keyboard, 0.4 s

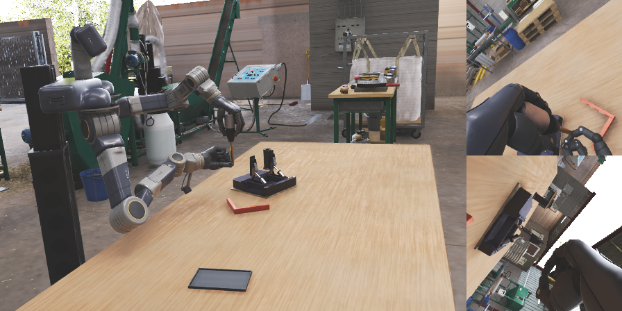R -20 422 1629, 99 10 -3, 3 0 100, 0, tips 18 41 106, 19 53 108, 7 43 68, -10 41 60, -21 41 55. L -27 303 1629, 1 100 1, -98 1 19, 27, tips 14 -24 125, 23 -66 126, 6 -65 125, -10 -43 56, -21 -42 51. Base. Camera 580, -1 23 97, 100 6 0

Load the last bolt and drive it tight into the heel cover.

L> r5 q2 x15
